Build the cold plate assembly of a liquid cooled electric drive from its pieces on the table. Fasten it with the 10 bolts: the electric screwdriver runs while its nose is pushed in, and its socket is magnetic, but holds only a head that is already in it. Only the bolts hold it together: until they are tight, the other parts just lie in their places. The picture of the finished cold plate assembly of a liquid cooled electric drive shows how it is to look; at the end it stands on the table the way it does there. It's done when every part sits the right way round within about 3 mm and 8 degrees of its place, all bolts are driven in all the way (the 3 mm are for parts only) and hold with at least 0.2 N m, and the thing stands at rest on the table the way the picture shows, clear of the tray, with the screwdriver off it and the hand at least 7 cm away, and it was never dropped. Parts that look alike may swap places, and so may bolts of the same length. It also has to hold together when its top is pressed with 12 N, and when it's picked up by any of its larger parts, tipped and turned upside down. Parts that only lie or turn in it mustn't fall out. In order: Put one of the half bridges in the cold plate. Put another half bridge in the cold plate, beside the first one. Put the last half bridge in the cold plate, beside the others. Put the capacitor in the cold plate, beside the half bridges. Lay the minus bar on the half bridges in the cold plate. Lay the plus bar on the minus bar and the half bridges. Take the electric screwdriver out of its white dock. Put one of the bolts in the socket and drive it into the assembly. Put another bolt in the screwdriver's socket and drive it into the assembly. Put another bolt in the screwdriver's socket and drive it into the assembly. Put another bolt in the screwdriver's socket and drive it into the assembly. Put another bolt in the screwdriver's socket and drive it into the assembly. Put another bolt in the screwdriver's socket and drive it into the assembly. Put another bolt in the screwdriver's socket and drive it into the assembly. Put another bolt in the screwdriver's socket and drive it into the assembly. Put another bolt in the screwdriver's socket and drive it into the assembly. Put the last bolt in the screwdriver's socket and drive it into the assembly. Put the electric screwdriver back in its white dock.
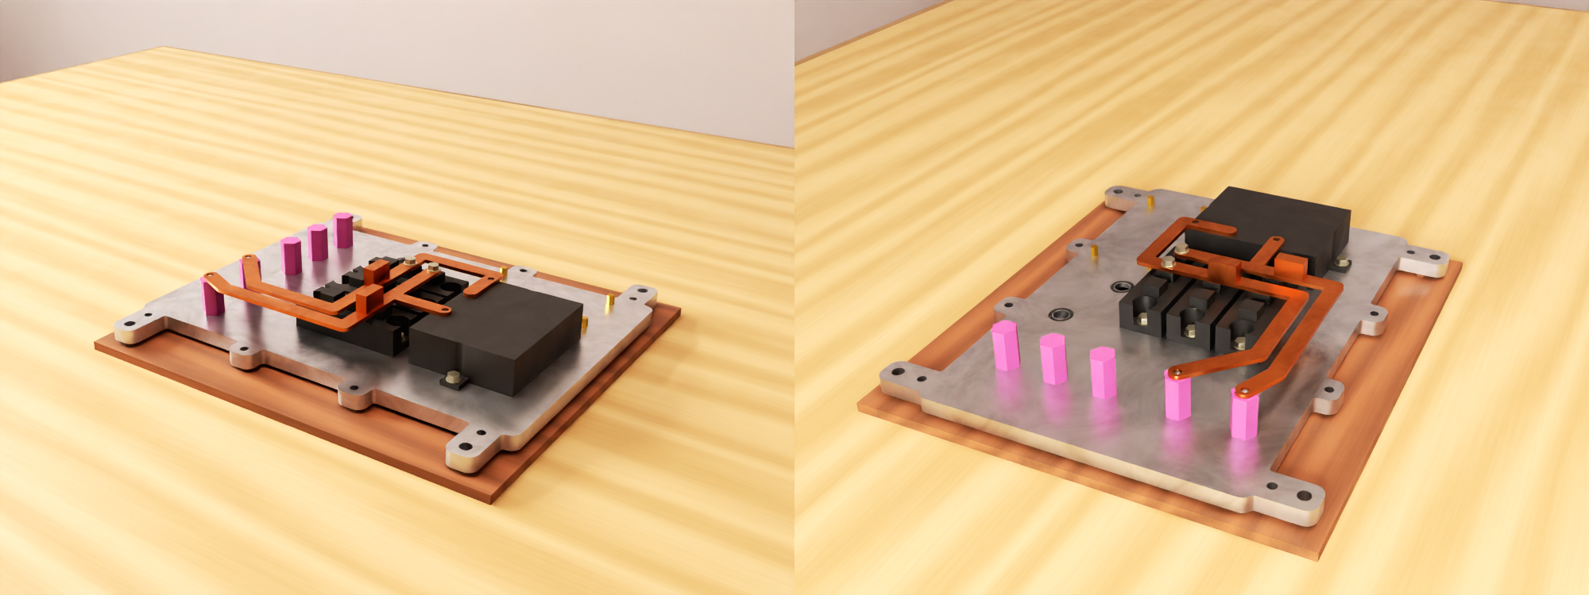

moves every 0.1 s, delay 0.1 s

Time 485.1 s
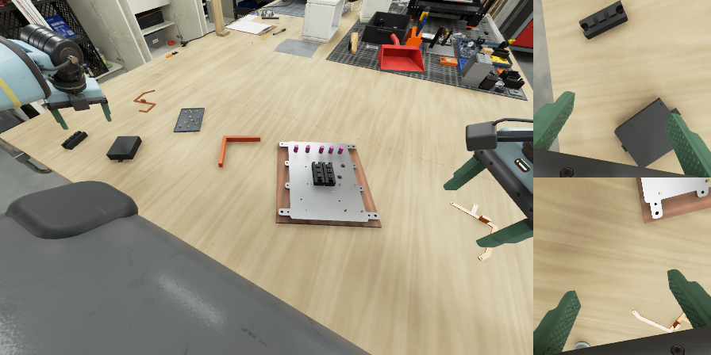C552 R579574289500600500506500600091e620525225 L358595378462592508565520573094e367541297 E528552

L451510514513475502500
L451511514513476502500e509496512
L455514513512478502500
L463519512510482502500
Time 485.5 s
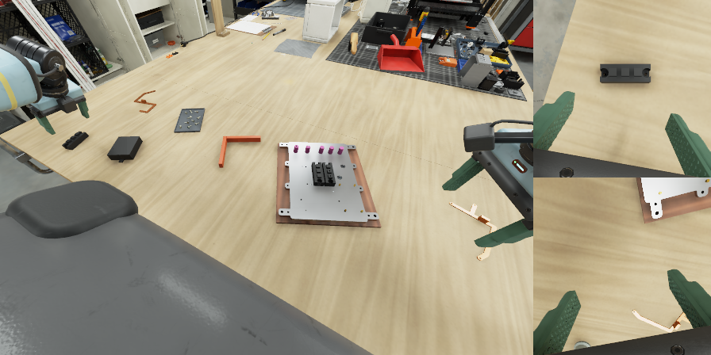C552 R580575290500600500506500600091e620526225 L337601384457590509533506594094e371541303 E528552

L475523509507488502500
L489520506504494501500e511504512
L498514503
L500505502501500500500
